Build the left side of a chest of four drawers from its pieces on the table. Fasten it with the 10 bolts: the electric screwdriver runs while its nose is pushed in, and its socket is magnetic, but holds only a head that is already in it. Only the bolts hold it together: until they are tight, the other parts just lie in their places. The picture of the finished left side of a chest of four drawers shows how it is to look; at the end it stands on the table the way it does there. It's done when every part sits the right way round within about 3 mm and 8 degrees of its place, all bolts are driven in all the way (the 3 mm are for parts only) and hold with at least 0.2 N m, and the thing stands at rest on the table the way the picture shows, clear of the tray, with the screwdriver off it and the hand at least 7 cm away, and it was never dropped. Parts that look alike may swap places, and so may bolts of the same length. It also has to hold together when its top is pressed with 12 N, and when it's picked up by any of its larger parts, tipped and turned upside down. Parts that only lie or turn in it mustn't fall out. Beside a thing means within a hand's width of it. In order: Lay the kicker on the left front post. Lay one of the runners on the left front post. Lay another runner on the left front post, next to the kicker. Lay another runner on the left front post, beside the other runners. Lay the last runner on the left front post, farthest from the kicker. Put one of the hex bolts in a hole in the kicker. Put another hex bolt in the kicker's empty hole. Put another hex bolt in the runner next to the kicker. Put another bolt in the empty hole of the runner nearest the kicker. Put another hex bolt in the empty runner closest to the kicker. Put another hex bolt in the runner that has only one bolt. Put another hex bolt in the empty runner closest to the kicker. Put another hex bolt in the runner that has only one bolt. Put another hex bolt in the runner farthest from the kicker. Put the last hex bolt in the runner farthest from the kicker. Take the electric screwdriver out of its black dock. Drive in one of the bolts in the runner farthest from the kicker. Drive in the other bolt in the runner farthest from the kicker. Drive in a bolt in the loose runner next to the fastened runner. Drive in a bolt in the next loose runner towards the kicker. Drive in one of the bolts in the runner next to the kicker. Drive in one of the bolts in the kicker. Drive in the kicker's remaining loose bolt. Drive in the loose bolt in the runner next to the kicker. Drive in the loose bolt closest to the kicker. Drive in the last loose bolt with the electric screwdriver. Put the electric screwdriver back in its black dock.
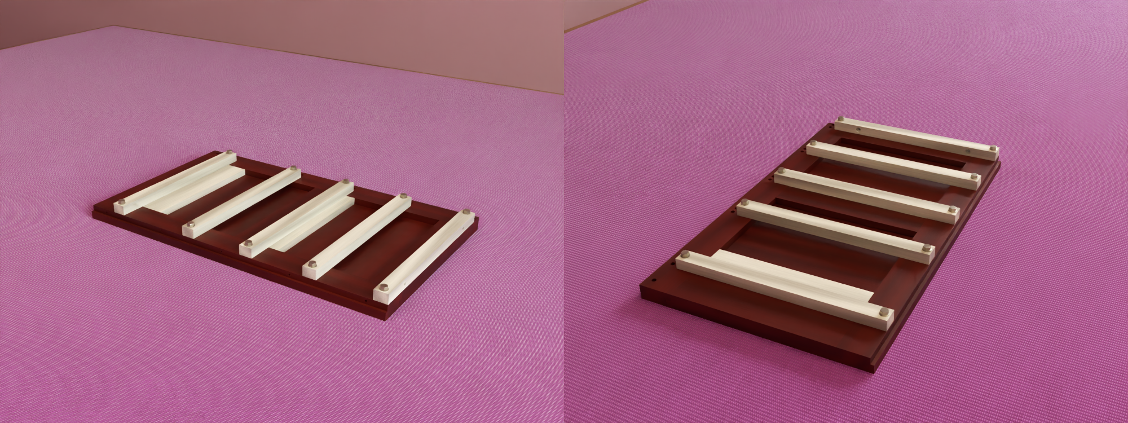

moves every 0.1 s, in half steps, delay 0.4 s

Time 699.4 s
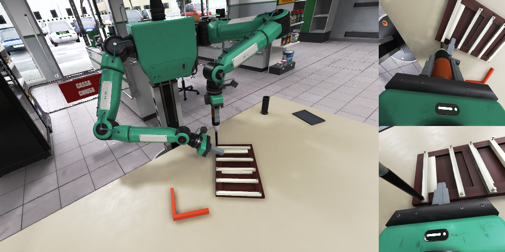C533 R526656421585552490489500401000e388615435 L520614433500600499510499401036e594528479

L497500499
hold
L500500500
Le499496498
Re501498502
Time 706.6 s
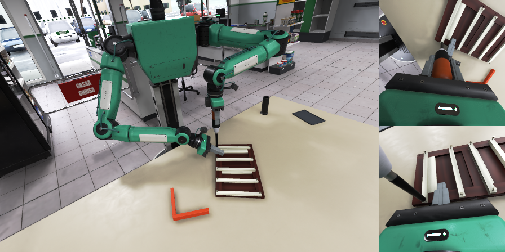C533 R526656421585552490489500401000e388615435 L520616433499600499510499401036e597548483

hold
hold
L499506498
hold
L500506500
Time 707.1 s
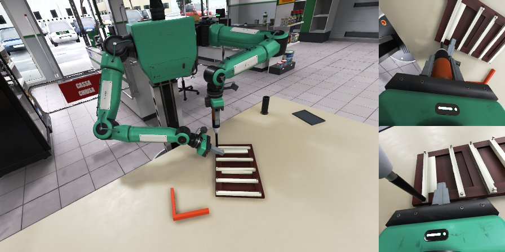C533 R526656421585552490489500401000e388615435 L520617433499600499510499401036e597548483

L500506500
hold
hold
L499506498
hold
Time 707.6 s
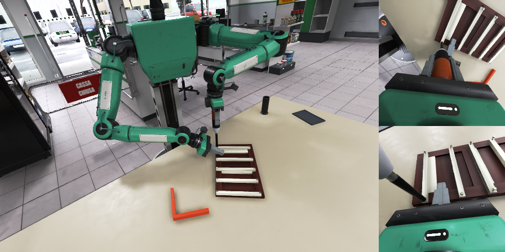C533 R526656421585552490489500401000e388615435 L520617433499600499510499401036e597548483

L500506500
hold
L500506500
hold
hold
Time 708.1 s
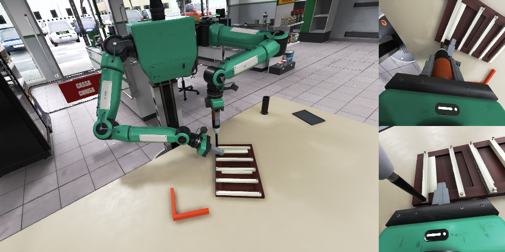C533 R526656421585552490489500401000e388615435 L520617433499600499510499401036e597548483

L500506500
hold
hold
hold
hold
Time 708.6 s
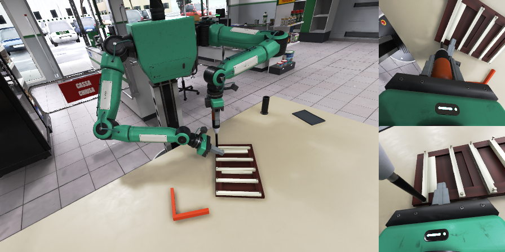C533 R526656421585552490489500401000e388615435 L520617433499600499510499401036e597548483

hold
hold
Le449758558
hold
hold
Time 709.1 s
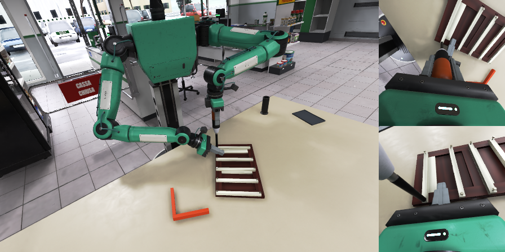C533 R526656421585552490489500401000e388615435 L520617433499600499510499401036e597548483

L513510500
hold
hold
hold
hold
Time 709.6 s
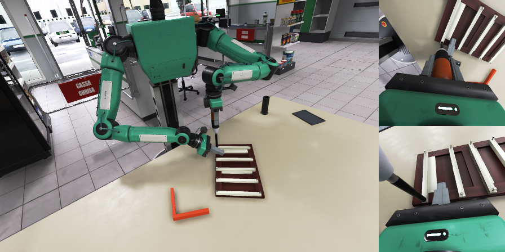C533 R526656421585553490489500401000e388615435 L520617433499600499510499401036e591578489

hold
hold
hold
hold
hold
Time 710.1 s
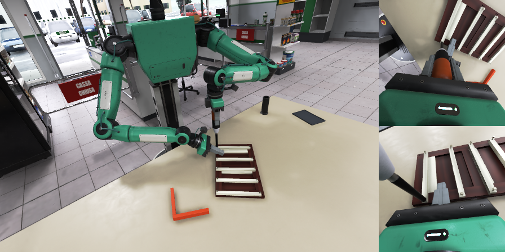C533 R526656421585552490489500401000e388615435 L520617433499600499510499401036e591581490

hold
hold
hold
hold
hold
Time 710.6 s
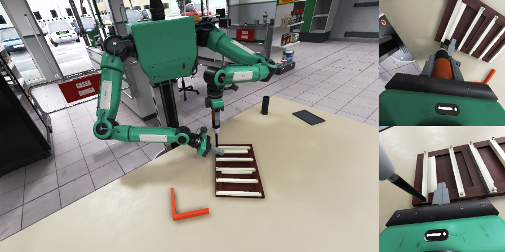C533 R526656421585552490489500401000e388615435 L520617433499600499510499401036e591581490

hold
hold
hold
hold
hold
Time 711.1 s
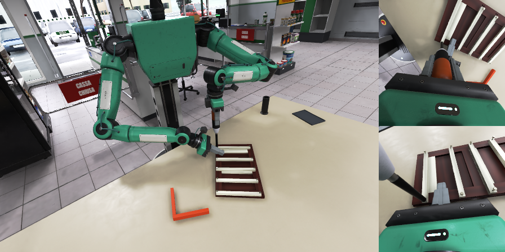C533 R526656421585552490489500401000e388615435 L520617433499600499510499401036e591581490

hold
hold
hold
hold
hold
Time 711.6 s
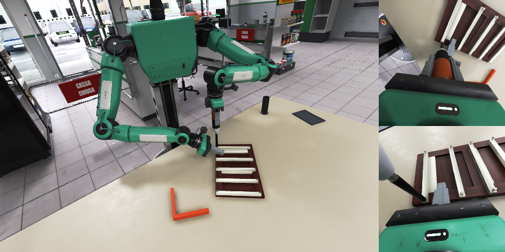C533 R526656421585552490489500401000e388615435 L520617433499600499510499401036e591581490

hold
hold
hold
hold
hold
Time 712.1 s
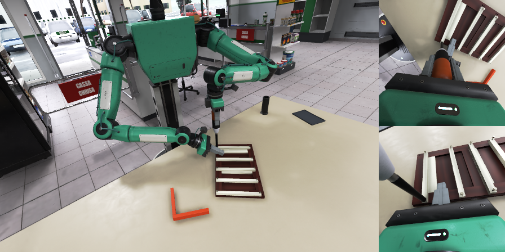C533 R526656421585552490489500401000e388615435 L520617433499600499510499401036e591581490

hold
hold
hold
hold
hold
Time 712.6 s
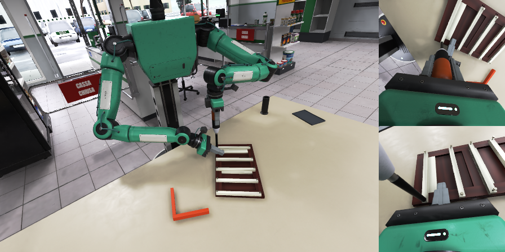C533 R526656421585552490489500401000e388615435 L520617433499600499510499401036e591581490

hold
hold
hold
hold
hold
hold
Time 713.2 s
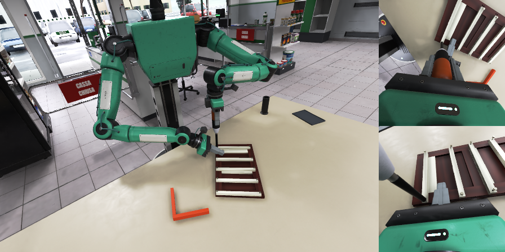C533 R526656421585552490489500401000e388615435 L520617433499600499510499401036e591581490

L502490499
L503466501
L527454498
L558452492e538456520
L587466490e555438537
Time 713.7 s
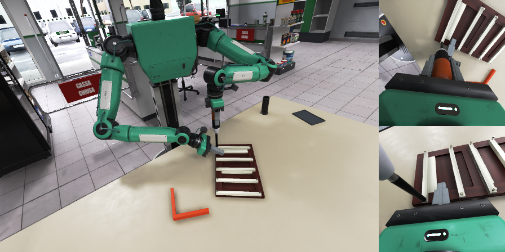C533 R526656421585553490489500401000e388615435 L520617433499600499510499401036e591580490

L603482489
L607492488
L607496488e537476553
L595498489
L581500490
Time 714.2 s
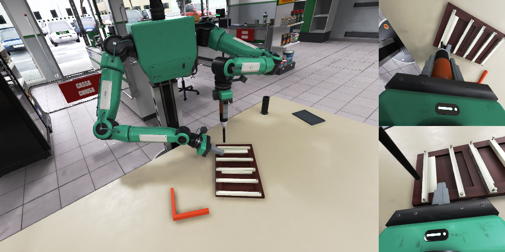C533 R526656421585553490489500401000e388615435 L534608431500600499510499401036e600570497

L554510492
L526522496
L508520500
L500508500
hold
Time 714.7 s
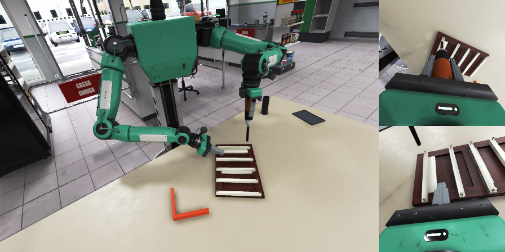C533 R526656421584553490489500401000e388615435 L558608429500600499510499401036e607566507

hold
L497498499
hold
hold
hold
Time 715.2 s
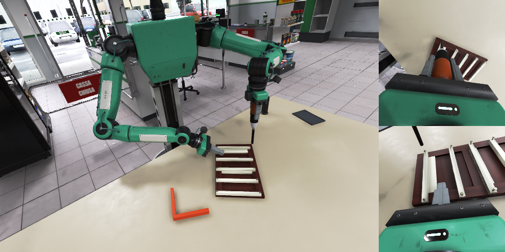C533 R526656421584553490489500401000e388615435 L562611428500600499510499401036e607567509

hold
hold
hold
hold
hold
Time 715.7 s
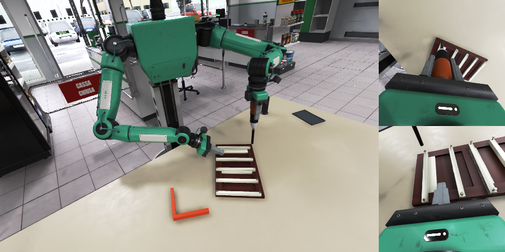C533 R526656421584553490489500401000e388615435 L562612428500600499510499401036e607567509

hold
hold
hold
hold
hold
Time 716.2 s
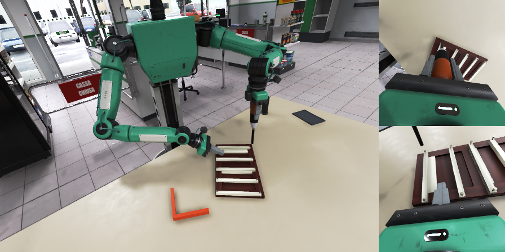C533 R526656421584553490489500401000e388615435 L562612428500600499510499401036e607567509

hold
hold
hold
hold
hold
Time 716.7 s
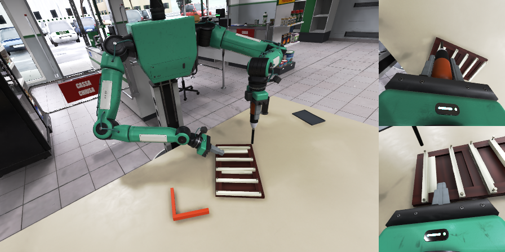C533 R526656421584553490489500401000e388615435 L562612428500600499510499401036e607567509

hold
hold
hold
hold
hold
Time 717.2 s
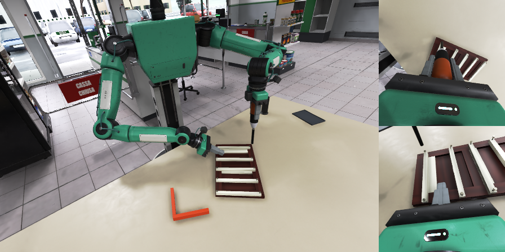C533 R526656421584553490489500401000e388615435 L562612428500600499510499401036e607567509

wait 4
L493498498
L491500497
L488502495
L486502496
L486502496
L489502497
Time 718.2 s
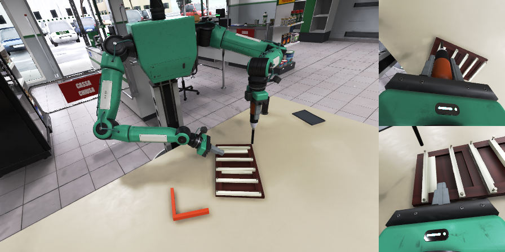C533 R526656421584553490489500401000e388615435 L562612428500600499510499401036e607567509

L495502497
L497502499
L497502499
L497502499
hold
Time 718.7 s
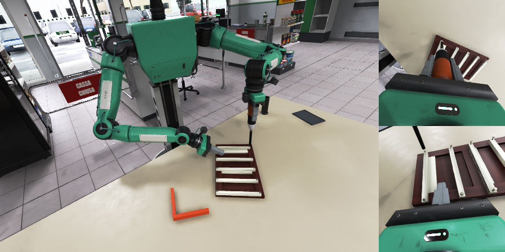C533 R526656421584553490489500401000e388615435 L559613428500600499510499401036e606568507

L497500499
L497500499
hold
L498500501
L496500501
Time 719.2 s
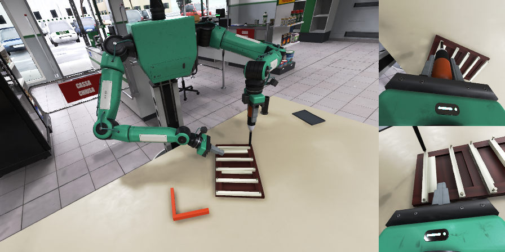C533 R526656421584553490489500401000e388615435 L559614427500600499510499401036e606568507

hold
hold
hold
hold
hold
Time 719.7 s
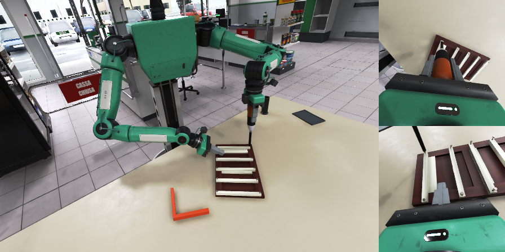C533 R526656421584553490489500401000e388615435 L559614428500600499510499401036e606568507

hold
hold
hold
hold
hold
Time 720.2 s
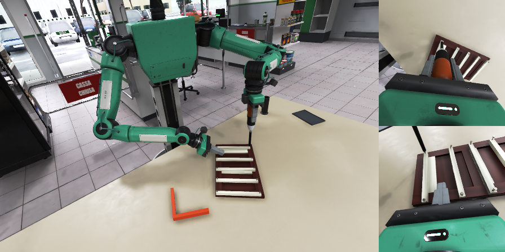C533 R526656421584553490489500401000e388615435 L559614428500600499510499401036e606568507

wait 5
L497502499
L497504499
L498506501
hold
hold
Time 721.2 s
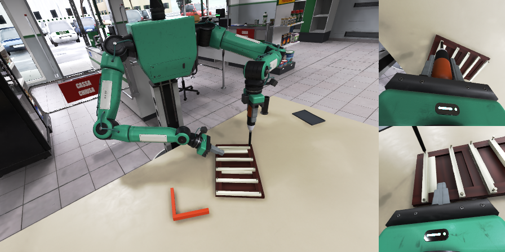C533 R526656421584553490489500401000e388615435 L559614428500600499510499401036e606568507

L497506499
hold
hold
L498506501
hold
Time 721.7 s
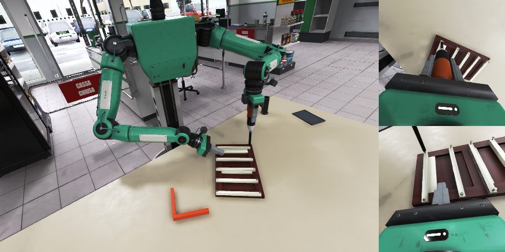C533 R526656421584553490489500401000e388615435 L559615428500600498510498401036e606569507

L499506498
hold
hold
L497506499
hold
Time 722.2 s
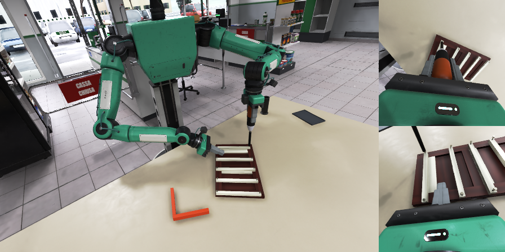C533 R526656421584553490489500401000e388615435 L559615428500600499510499401036e606569507

hold
L500506500
hold
hold
L497506499
